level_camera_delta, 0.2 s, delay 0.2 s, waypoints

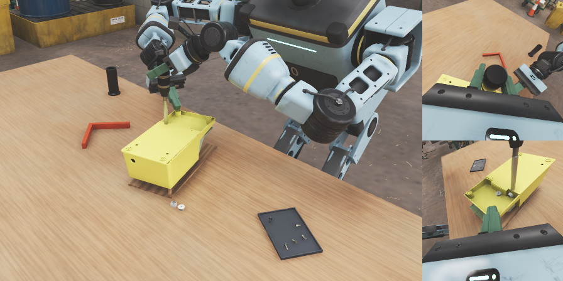R -102 529 1109, 38 49 -79, -90 -2 -44, 0. L -144 391 1022, -79 53 31, 34 -4 94, 33. Base. Camera 656, 0 51 86, 100 0 0

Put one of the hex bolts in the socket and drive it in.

R500514501504500501500 L498501495499500499468 B500500500
